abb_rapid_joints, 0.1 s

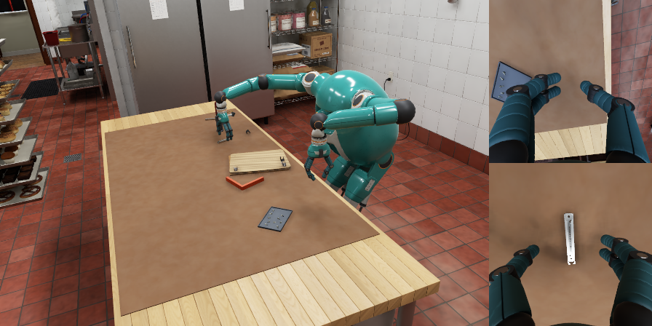R joints 81 77 -57 75 89 -84 -88, 567 -439 798, 0 0 -100, -25 97 0, 94, tips 0 -58 145, 12 53 147, -12 53 147. L joints 71 107 -46 118 -77 82 -161, 410 399 893, 0 0 -100, -96 27 0, 29, tips 0 24 145, 12 -22 146, -12 -23 146. Torso joints 390. Base. Camera 1119 1621 1669, -27 -85 -45, -94 34 -7
T_ROB_R: MoveAbsJ [81.1,77.3,-56.9,75.0,88.8,-84.1,-87.8], vmax, fine, tool0;
T_ROB_R: g_MoveTo 93.8;
T_ROB_R: Set_thumb [0.0,-57.6,145.2];
T_ROB_R: Set_index [11.5,53.2,146.5];
T_ROB_R: Set_middle [-11.5,53.4,146.5];
T_ROB_L: MoveAbsJ [71.1,107.2,-45.8,118.2,-77.0,81.5,-161.1], vmax, fine, tool0;
T_ROB_L: g_MoveTo 29.3;
T_ROB_L: Set_thumb [0.0,23.9,145.5];
T_ROB_L: Set_index [11.5,-22.3,146.4];
T_ROB_L: Set_middle [-11.5,-22.7,146.4];
Set_torso [389.5];
Set_base [0.0,0.0,0.0];

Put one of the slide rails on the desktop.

T_ROB_R: MoveAbsJ [80.1,76.7,-57.0,74.5,88.3,-83.0,-88.0], vmax, fine, tool0;
T_ROB_R: g_MoveTo 76.6;
T_ROB_R: Set_thumb [0.0,-50.6,145.2];
T_ROB_R: Set_index [11.5,41.2,142.5];
T_ROB_R: Set_middle [-11.5,41.4,142.5];
T_ROB_L: MoveAbsJ [71.1,107.2,-45.8,118.0,-76.8,81.5,-161.2], vmax, fine, tool0;
T_ROB_L: Set_thumb [0.0,23.8,145.5];
T_ROB_L: Set_index [11.5,-23.2,146.3];
T_ROB_L: Set_middle [-11.5,-22.8,146.4];
Set_base [0.0,0.2,0.0];
